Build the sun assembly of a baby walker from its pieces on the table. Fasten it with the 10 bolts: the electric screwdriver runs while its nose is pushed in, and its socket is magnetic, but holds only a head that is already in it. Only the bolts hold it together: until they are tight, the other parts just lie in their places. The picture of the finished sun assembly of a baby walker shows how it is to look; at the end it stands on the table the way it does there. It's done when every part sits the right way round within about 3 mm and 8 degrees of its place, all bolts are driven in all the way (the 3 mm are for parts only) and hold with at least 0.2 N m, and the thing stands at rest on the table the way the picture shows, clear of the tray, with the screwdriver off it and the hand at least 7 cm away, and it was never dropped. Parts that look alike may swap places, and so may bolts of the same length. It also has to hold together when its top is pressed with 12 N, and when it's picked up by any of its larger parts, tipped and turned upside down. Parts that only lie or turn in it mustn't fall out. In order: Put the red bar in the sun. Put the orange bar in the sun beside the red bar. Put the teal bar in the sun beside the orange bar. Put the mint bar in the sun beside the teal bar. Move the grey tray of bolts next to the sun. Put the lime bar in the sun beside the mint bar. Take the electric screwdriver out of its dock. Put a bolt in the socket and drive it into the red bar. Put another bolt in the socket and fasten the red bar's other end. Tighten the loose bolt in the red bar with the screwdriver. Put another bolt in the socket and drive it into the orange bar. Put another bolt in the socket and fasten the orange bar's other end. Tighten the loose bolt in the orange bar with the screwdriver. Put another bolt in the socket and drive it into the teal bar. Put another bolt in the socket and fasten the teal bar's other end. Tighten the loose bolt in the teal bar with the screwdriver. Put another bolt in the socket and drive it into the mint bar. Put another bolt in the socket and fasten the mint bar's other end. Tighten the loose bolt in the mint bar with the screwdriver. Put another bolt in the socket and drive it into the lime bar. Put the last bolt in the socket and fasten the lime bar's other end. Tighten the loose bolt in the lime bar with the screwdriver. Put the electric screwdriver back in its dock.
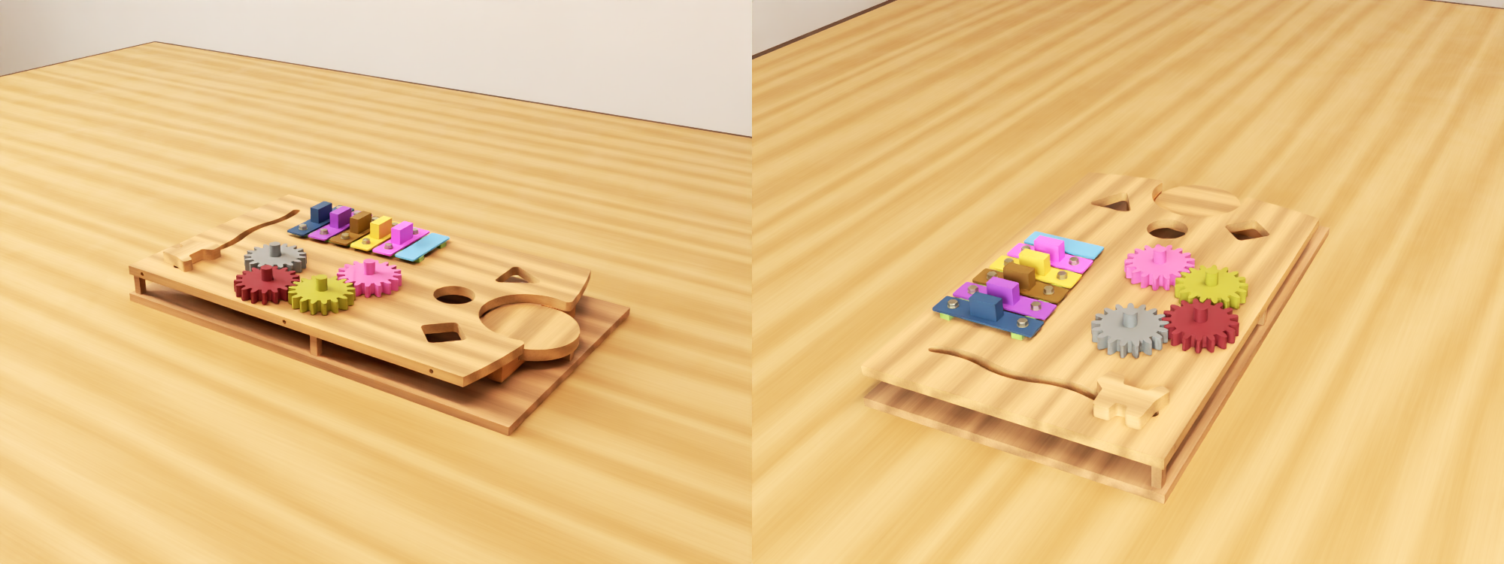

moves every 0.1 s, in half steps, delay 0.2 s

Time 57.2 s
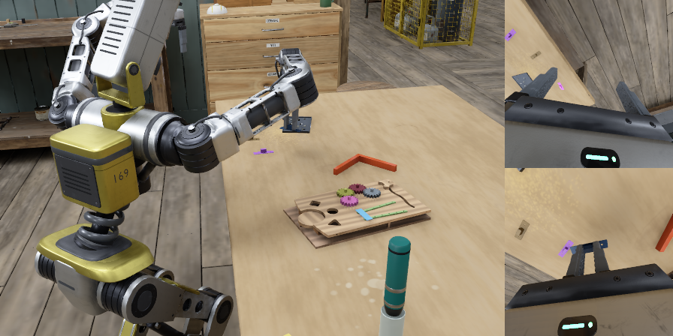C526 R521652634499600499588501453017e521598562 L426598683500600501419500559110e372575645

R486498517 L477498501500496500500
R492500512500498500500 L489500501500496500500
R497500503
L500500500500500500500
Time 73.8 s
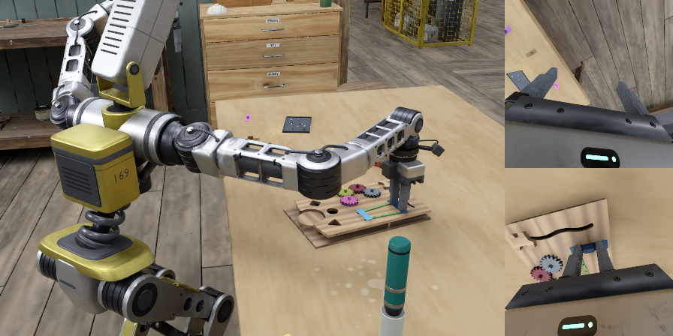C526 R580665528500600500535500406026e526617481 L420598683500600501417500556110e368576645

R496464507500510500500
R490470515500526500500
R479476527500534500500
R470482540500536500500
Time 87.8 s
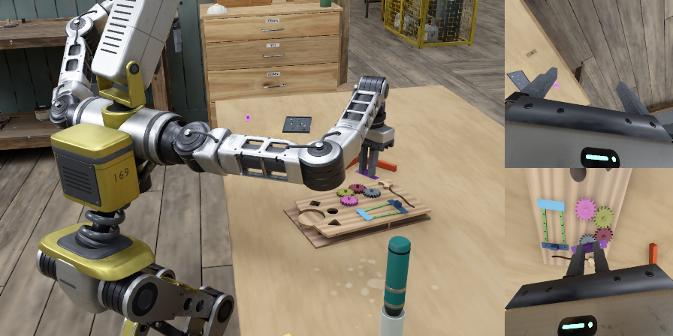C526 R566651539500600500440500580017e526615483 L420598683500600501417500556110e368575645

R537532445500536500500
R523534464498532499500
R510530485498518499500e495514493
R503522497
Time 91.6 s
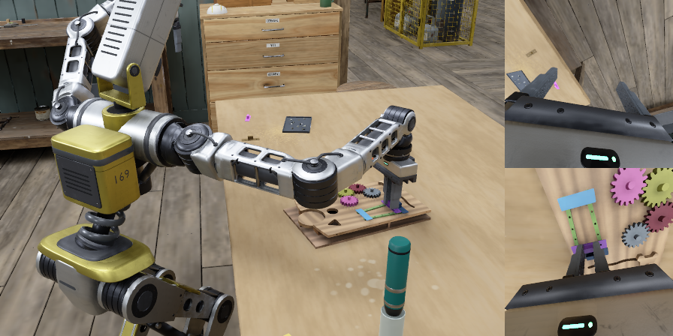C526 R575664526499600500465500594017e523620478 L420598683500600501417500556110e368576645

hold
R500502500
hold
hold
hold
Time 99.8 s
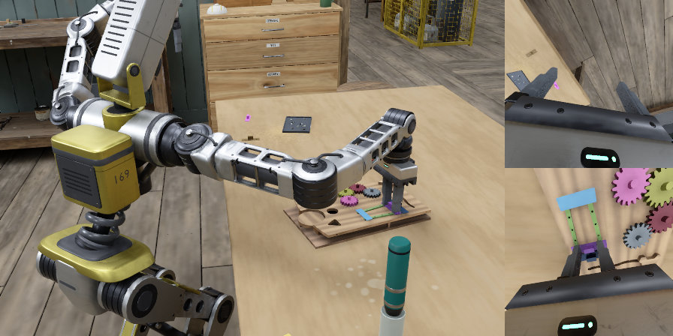C526 R575665526500600500465500594026e523620478 L420598683500600501417500556110e368576645

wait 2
R500488500
R502470501
R495464512503490500500
R483468525506476500500
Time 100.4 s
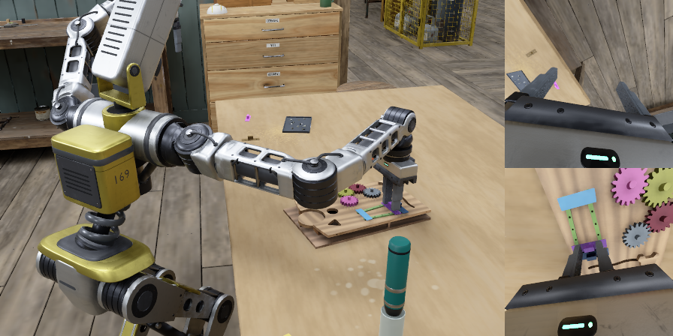C526 R575661526500600500465500594026e524620478 L420598683500600501417500556110e368576645

R468472546507470501500
R453476568507468501500
R446482583506470500500
R443488586504474498500
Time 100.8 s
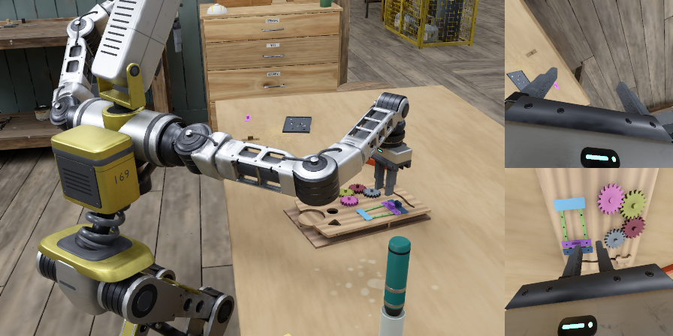C526 R569655536499600505447495584026e525618480 L420598683500600501417500556110e368576645

R443494586506476500500
R446498586506478500500
R446496586506480500500
R442494587506482500500e520470547
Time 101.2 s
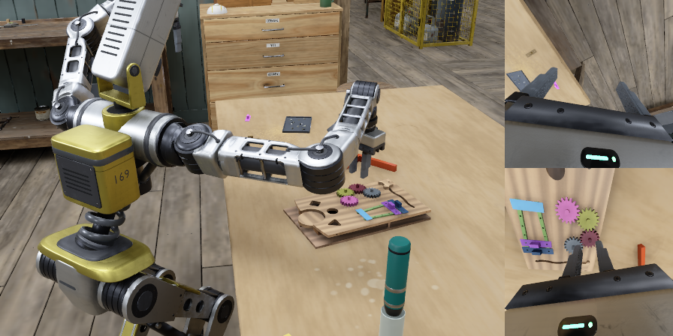C526 R556653555499600508432494573026e529615487 L420598683500600501417500556110e368576645

R441494589504482498500 Le500496497
R439496590504482498500e518468561
R439498590504484498500
R441496589504484498500
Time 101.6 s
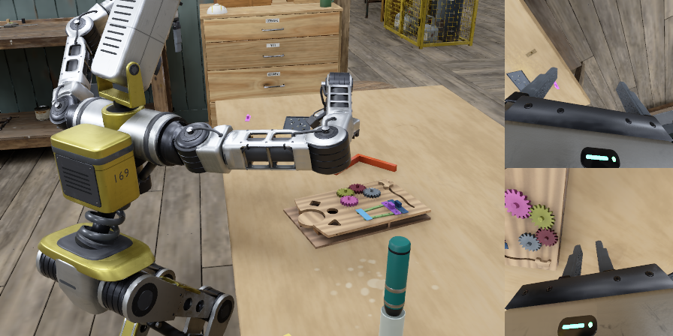C526 R543652575499599511422492562026e533609499 L420598683500600501417500556110e368575644

R441500586506482500500
R441502589506484500500e504474578
R442502587504484498500
R444498589504482498500
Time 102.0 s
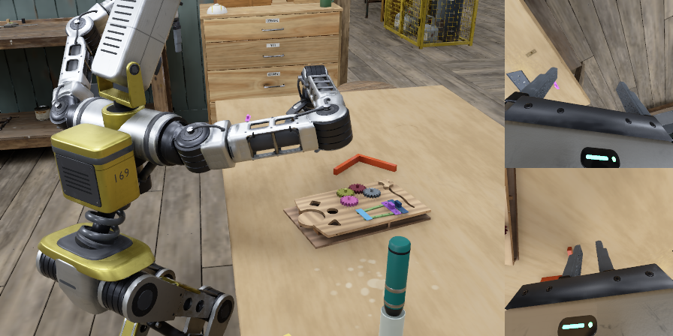C526 R530652595498599513415492552026e535602515 L421598683500600501417500556110e368575644

R445500587504482498500
R445504587504484498500
R445506587505484497500e479488585
R444504589505482497500
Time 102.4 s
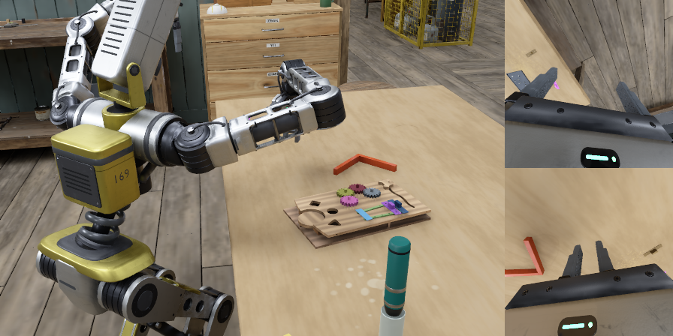C526 R517653614498599515409492540026e533599535 L420598683500600501417500556110e368575644

R445504590505480497500
R446510589505480497500
R444512589507480495500
R442514590507478495500
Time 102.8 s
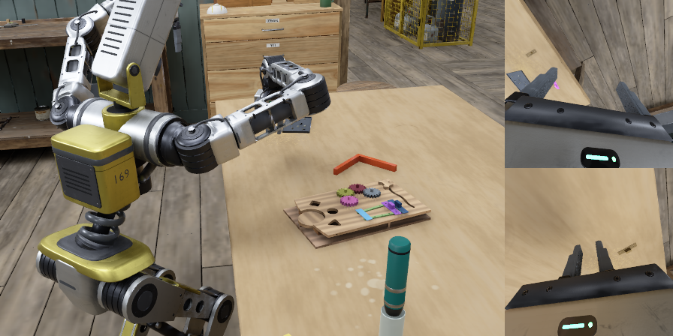C526 R505654634498598518404493526026e526599554 L420598683500600501417500556110e368575644

R446516589507474495500
R452518583508472494500
R463522566508470494500
R475524547508470494500
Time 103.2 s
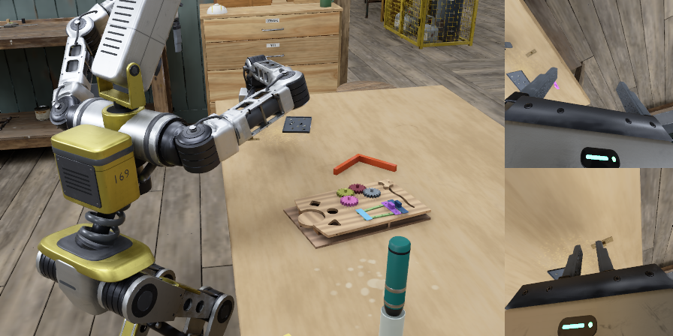C526 R492658653497597522400496507026e514602571 L420598683500600501417500556110e368575644

R486524528507480495500
R497520513503492497500
R502516504
R502510501
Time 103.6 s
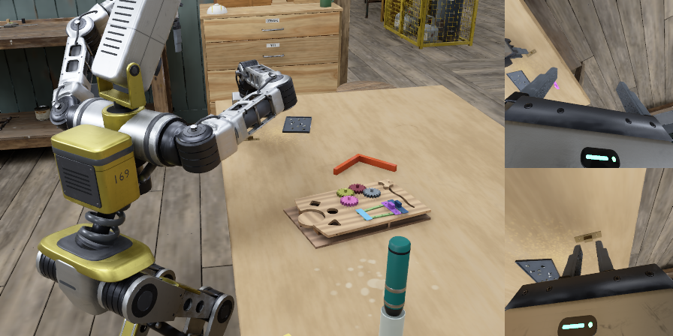C526 R489663660497597525400499491026e510606577 L420598683500600501417500556110e368575644

hold
R503504500
hold
R500502500
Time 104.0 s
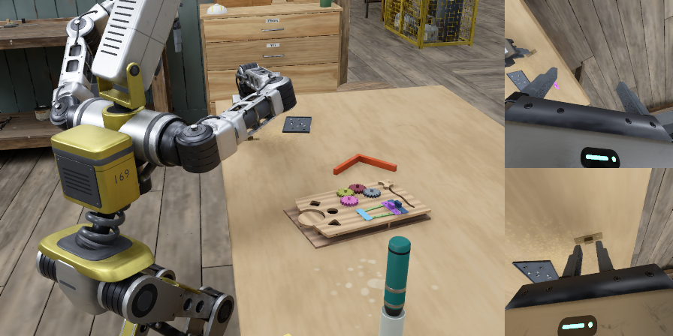C526 R489664660497597525400499491026e510607577 L420598683500600501417500556110e368575644

hold
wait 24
R502504501
R500518506
R498528509
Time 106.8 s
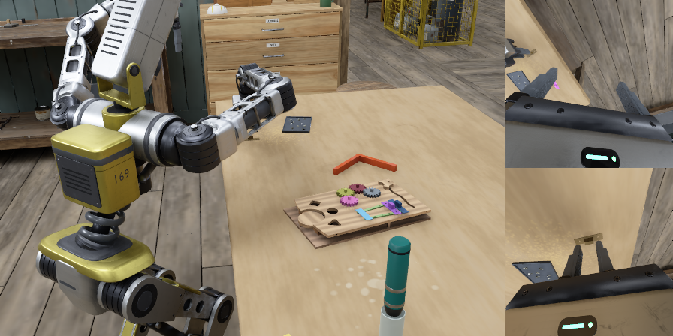C526 R489664660497597525400499491026e510607577 L420598683500600501417500556110e368575644

R498526509
R500520506
R500514503
R499508502
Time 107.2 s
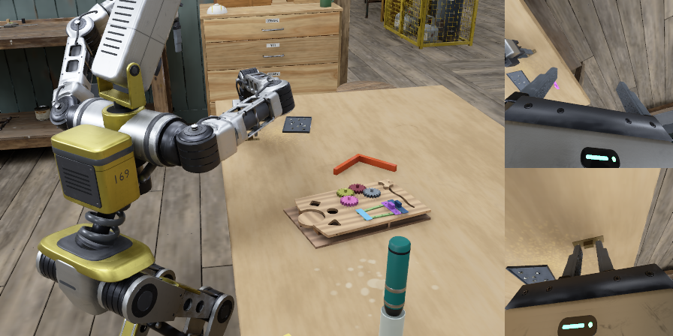C526 R489670662497597525400499491026e508610579 L420598683500600501417500556110e368575644

hold
R502502501
hold
hold
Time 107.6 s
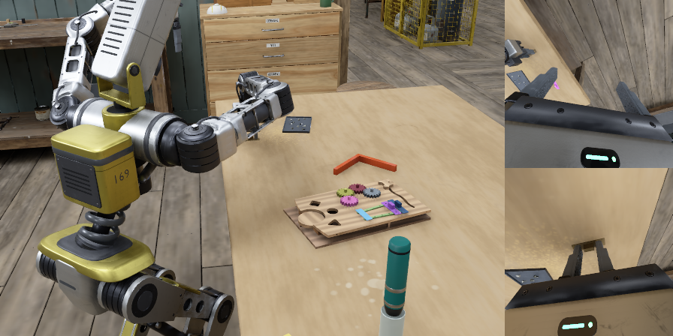C526 R489671662497597525400499491026e508611579 L420598683500600501417500556110e368575644

hold
R500500500500500500487
hold
hold
R500502500
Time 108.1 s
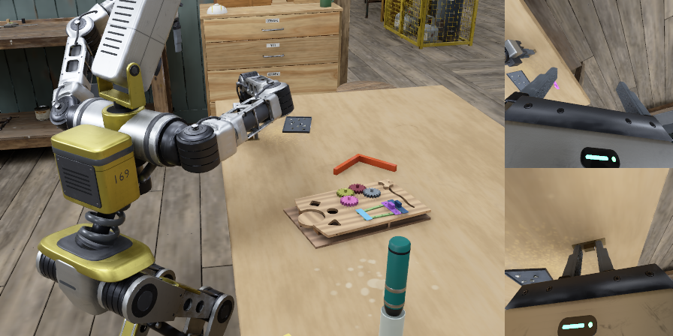C526 R489671662497597525400499491017e508611579 L420598683500600501417500556110e368575644

R500502500500500500495
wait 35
R500496500
R500478500
R503460497500504500500
R512452484499516502500
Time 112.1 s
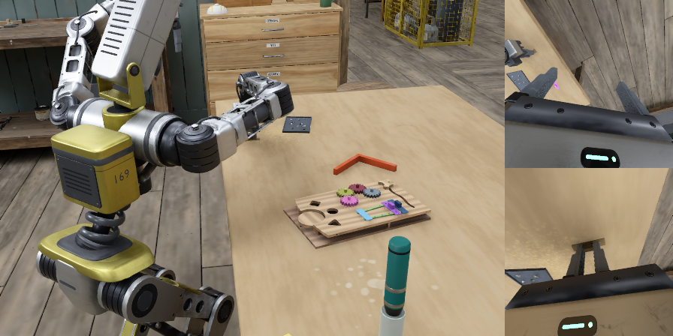C526 R489670662497597525400499491017e508610579 L421598683500600501417500556110e368575644

R523452464496526502500e522458472
R537456442496532502500
R546462423497532500500
R551470412497528500500
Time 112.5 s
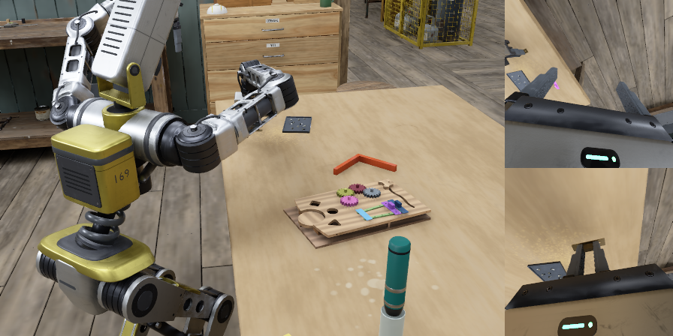C526 R495658653501597524401499512017e513602572 L420598683500600501417500556110e368575644

R552476407494524500500
R552480407496520502500
R552482407497520500500
R555482404497520500500
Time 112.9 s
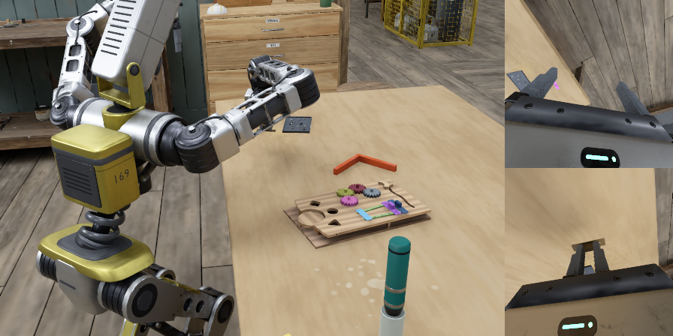C526 R505653635505597522404499528017e525597555 L420598683500600501417500556110e368575644

R553486406497518500500
R555490410497518500500
R555492413497518500500e517502411
R556494411498516499500
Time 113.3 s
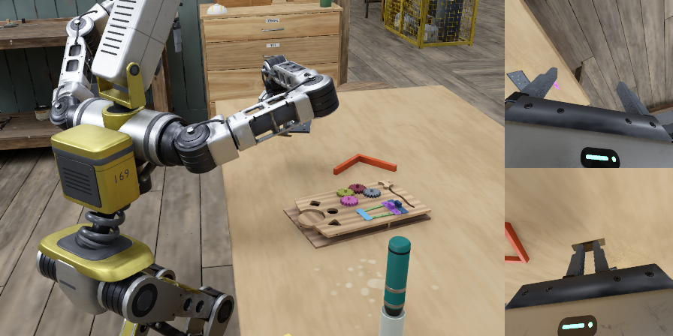C526 R517650615508598520409499542017e532597534 L420598683500600501417500556110e368575644

R555494410498516499500
R555494410497516500500
R556496408497516500500
R556498408498516499500
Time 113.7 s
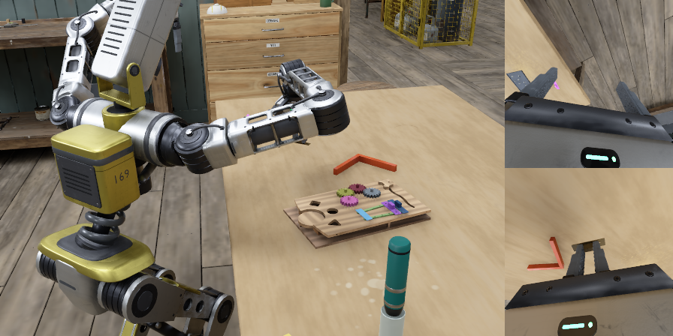C526 R529649595510598518415499553017e534600514 L420598683500600501417500556110e368575644

R558498410498518499500
R556498411498518499500
R556500411498518499500
R555500410500518497500
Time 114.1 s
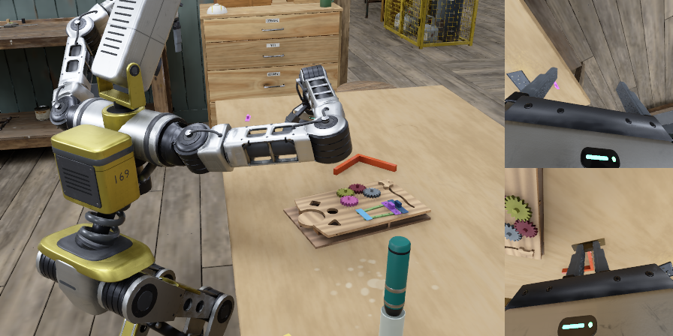C526 R542648575513598516423500563017e532608495 L420598683500600501417500556110e368575644

R553502409500518497500
R553504409498518499500
R553506409500520500500
R555508410501522498500e470542458
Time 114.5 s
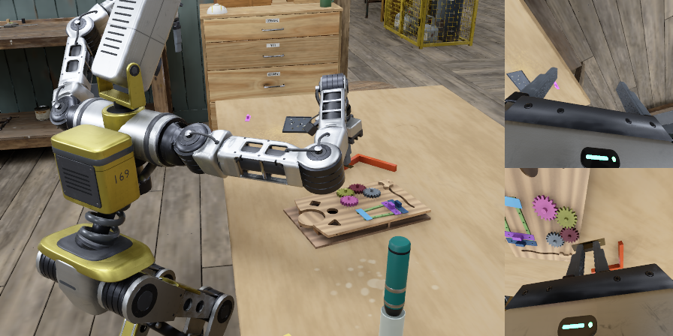C526 R554649555516598514432501573017e525617481 L420598683500600501417500556110e368575644

R554512411500524497500 Le500500500
R551516414500528497500e473534471
R546520423501530496500
R536532441501532496500
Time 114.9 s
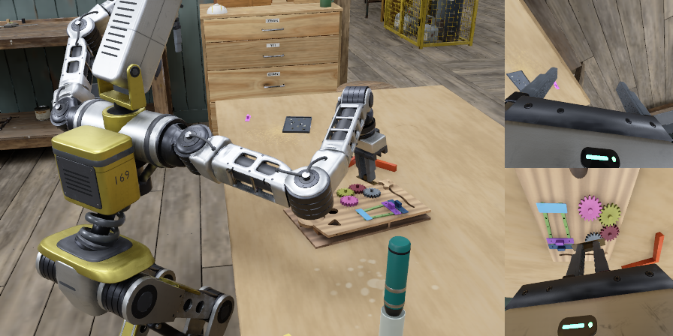C526 R565651535520597512447501585017e519625472 L420598683500600501417500556110e368575644

R523534459501530496500
R511530478501518498500
R504522493
R501514498
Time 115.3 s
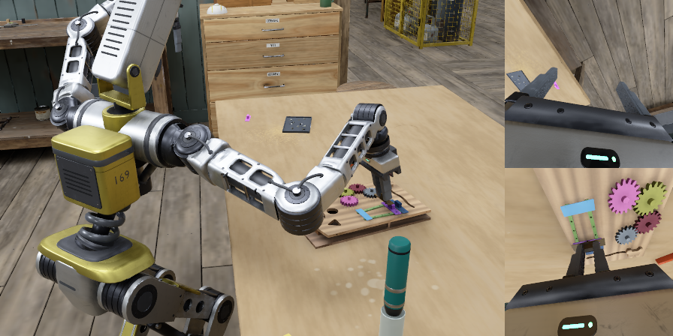C526 R571658525524597509465500594017e514629468 L420598683500600501417500556110e369576644

R500508500
R500504500
R500504500
hold
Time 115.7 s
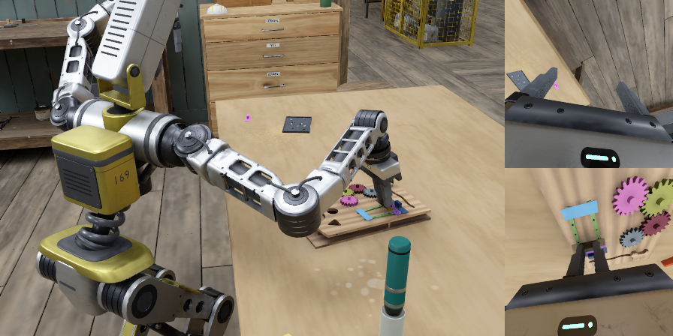C526 R571660525524597508465500594017e514630468 L420598683500600501417500556110e369576644

hold
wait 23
R500506500
R498512499500502500500e497510500
R498514499
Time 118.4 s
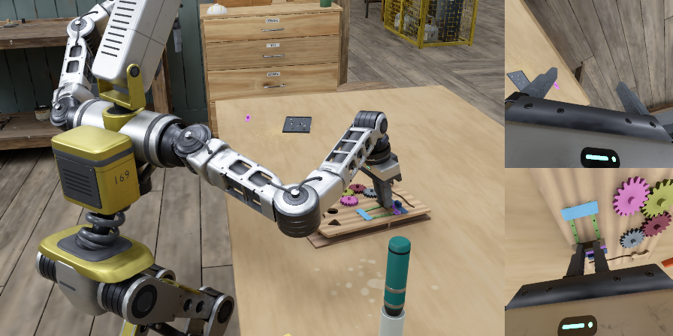C526 R571661525524597509465500594017e514630468 L420598683500600501417500556110e369576644

R500508500
R500506500
hold
R500502500
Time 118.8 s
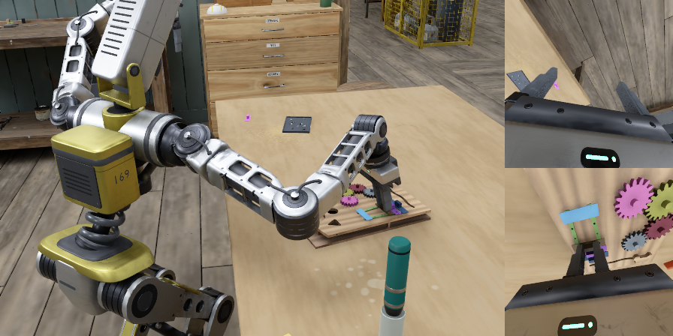C526 R571663525524597508466500594017e513631468 L420598683500600501417500556110e368576644

R500502500
R500502500
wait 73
R500502500502500501514
R500502500502500501509
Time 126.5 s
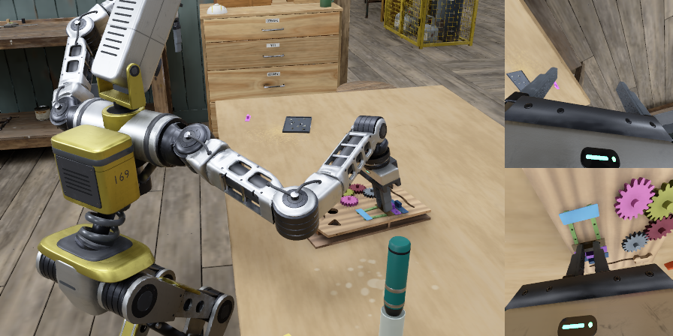C526 R571664525524597508466500594017e513631467 L420598683500600501417500556110e368576644

R502502501500500500500
hold
R500500500
hold
